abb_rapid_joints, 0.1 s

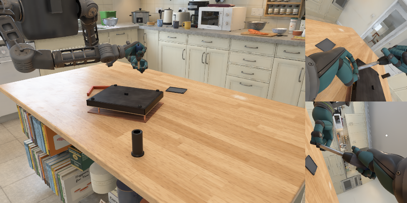R joints 53 11 -73 82 -77 5 88, 560 228 242, 65 60 -46, -29 76 58, 0, tips 65 96 78, 21 32 75, 5 29 62, -11 31 64. L joints -28 16 12 126 51 -35 56, 459 257 151, 52 -80 -29, -79 -58 20, 0, tips 17 -40 106, 20 -53 107, 6 -46 63, -10 -43 56. Torso joints 361. Base. Camera 1432 -708 521, -62 69 -38, 75 67 -1
T_ROB_R: MoveAbsJ [53.1,10.9,-73.4,82.4,-76.7,5.5,87.7], vmax, fine, tool0;
T_ROB_R: g_MoveTo 0.0;
T_ROB_R: Set_thumb [65.2,96.4,78.1];
T_ROB_R: Set_index [21.3,31.9,75.2];
T_ROB_R: Set_middle [5.2,28.7,62.1];
T_ROB_R: Set_ring [-11.2,30.7,64.1];
T_ROB_L: MoveAbsJ [-28.4,15.8,12.1,125.9,50.8,-34.8,56.3], vmax, fine, tool0;
T_ROB_L: g_MoveTo 0.0;
T_ROB_L: Set_thumb [17.3,-40.4,106.3];
T_ROB_L: Set_index [20.3,-52.9,107.2];
T_ROB_L: Set_middle [6.0,-45.5,63.1];
T_ROB_L: Set_ring [-9.8,-43.3,56.3];
Set_torso [361.1];
Set_base [0.0,0.0,0.0];

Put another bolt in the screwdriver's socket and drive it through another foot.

T_ROB_R: MoveAbsJ [53.1,10.8,-74.1,82.3,-77.1,4.4,87.9], vmax, fine, tool0;
T_ROB_R: Set_thumb [64.7,95.7,80.0];
T_ROB_R: Set_index [21.5,32.4,70.2];
T_ROB_R: Set_middle [5.0,32.2,58.2];
T_ROB_R: Set_ring [-11.0,33.2,59.9];
T_ROB_L: MoveAbsJ [-28.3,15.9,11.9,125.7,50.9,-34.5,56.2], vmax, fine, tool0;
T_ROB_L: Set_thumb [18.3,-44.4,104.3];
T_ROB_L: Set_index [20.0,-48.8,105.0];
T_ROB_L: Set_middle [6.0,-45.3,63.5];
T_ROB_L: Set_ring [-9.8,-42.5,57.1];
